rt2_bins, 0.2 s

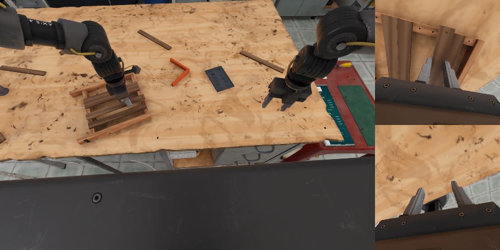R 420 -351 134, 0 1 -100, -26 -97 0, 60. L 529 230 61, -1 0 -100, -93 -36 0, 26. Base. Camera 112 -4 648, 44 -3 -90, -6 -100 0

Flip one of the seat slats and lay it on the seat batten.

0 128 128 128 128 128 128 116 127 129 125 128 128 128 221 128 128 128
